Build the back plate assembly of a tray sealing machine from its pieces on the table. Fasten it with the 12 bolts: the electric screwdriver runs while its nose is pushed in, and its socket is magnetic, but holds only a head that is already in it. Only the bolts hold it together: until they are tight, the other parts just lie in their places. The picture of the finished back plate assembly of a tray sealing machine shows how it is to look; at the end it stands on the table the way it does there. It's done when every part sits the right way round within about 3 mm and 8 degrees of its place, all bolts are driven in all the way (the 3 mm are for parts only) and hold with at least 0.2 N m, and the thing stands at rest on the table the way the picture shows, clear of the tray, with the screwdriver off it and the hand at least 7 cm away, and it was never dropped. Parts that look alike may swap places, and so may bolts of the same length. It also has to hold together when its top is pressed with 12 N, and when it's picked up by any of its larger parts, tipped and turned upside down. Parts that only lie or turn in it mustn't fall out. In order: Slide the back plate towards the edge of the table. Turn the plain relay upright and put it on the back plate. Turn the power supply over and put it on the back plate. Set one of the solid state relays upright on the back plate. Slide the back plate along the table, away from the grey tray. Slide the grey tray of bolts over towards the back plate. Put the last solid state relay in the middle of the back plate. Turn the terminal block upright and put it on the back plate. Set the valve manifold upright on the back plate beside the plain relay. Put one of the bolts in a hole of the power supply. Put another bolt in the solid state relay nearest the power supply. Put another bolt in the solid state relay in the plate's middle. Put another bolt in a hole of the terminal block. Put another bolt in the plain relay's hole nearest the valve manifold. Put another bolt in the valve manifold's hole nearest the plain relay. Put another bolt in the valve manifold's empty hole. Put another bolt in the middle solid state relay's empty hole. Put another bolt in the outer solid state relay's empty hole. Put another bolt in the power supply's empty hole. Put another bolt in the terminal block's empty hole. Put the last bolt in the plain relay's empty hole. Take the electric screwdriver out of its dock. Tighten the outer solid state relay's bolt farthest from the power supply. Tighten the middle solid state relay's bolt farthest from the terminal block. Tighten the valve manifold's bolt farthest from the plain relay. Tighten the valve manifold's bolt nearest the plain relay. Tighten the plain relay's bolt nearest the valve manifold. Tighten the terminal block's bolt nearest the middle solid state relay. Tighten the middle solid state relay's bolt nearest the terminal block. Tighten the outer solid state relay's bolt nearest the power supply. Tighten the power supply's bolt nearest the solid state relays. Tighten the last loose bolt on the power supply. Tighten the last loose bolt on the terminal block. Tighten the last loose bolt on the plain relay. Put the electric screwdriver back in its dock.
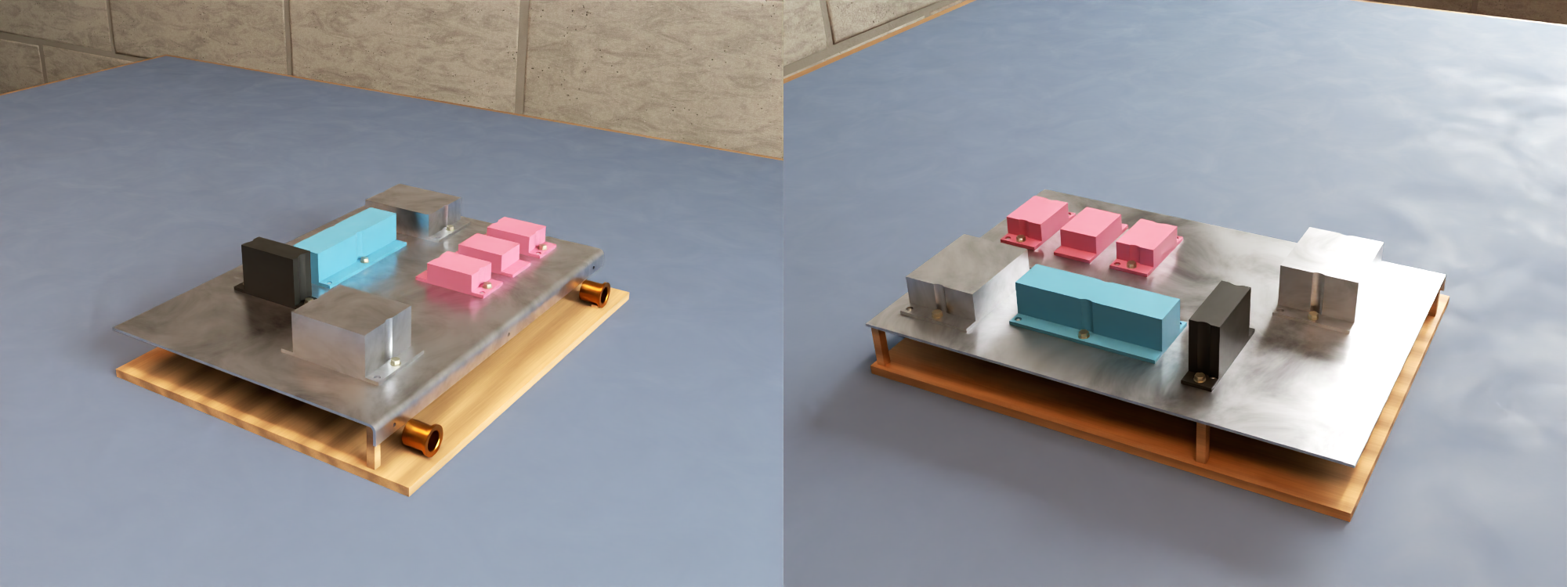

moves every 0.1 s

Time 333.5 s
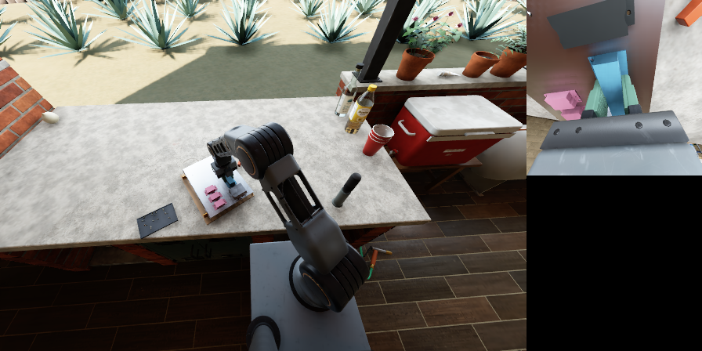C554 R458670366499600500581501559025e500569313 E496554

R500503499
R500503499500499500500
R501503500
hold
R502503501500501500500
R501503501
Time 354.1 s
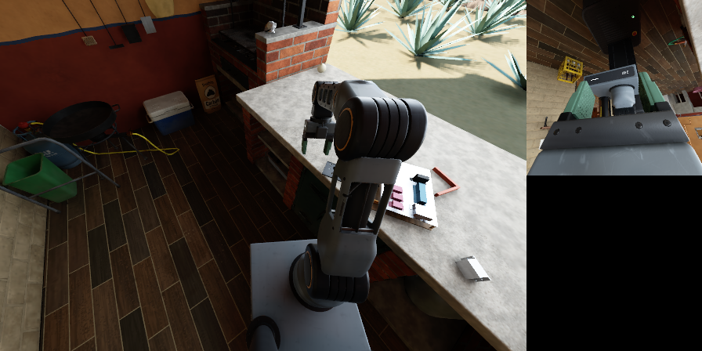C554 R547621361498590457600500495070e543547303 E496554

R505500499500501500500 B500500417
R505500500500501500500 B500500416
R504500500500501500500 B500499415
B500499415
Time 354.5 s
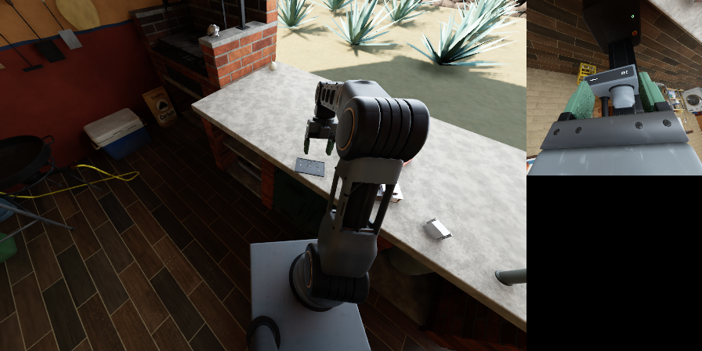C554 R549621361497590457600500493070e542547303 E496554

R501500500 B500499415
B500499416
R499500500 B500499417
R498500500 B500499420
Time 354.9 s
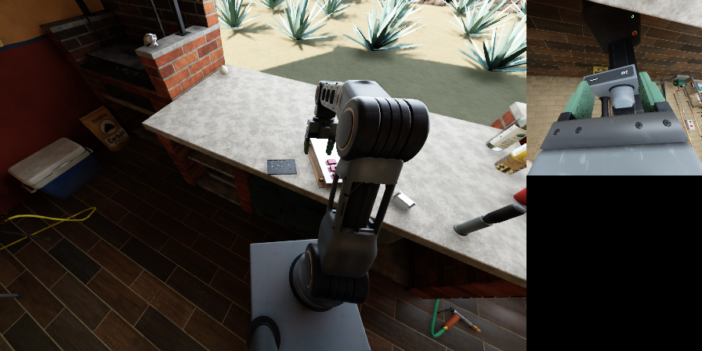C554 R549621361497590457600500493070e544547303 E496554

R497500500500499500500 B499499423
R496500500 B499499426
R495500500500499500500 B500499429
R494500501500498500500 B500499433
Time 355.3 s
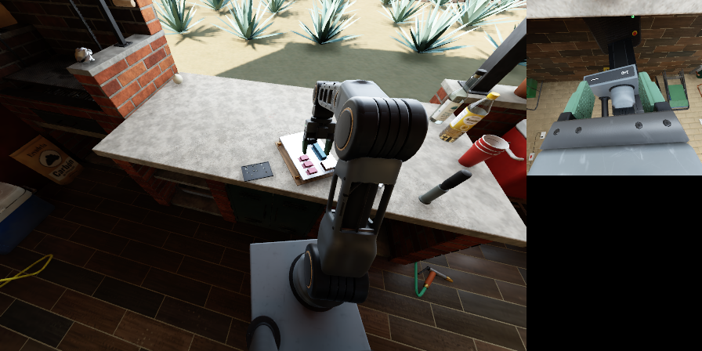C554 R547621361497590457600500495070e543547303 E496554

R493500501 B500499439
R492499499501498500500 B500499444
R491500500500498500500 B499499449
R490500501500498500500 B499499455
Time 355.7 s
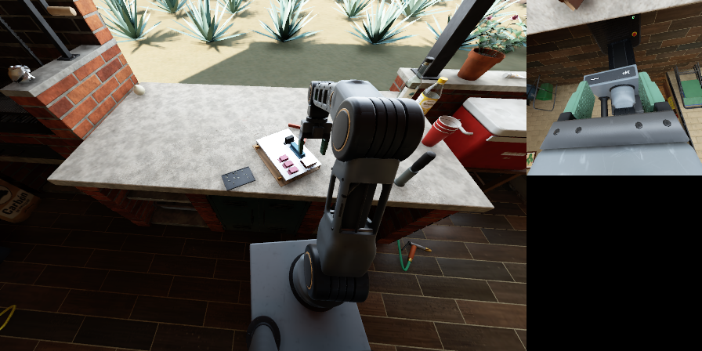C554 R543621361499590457600500498070e541547303 E496554

R490500500500497500500 B500499461
R490500500500497500500 B500499467
R489500500500497500500 B499499474
R488499500500497500500 B499499481
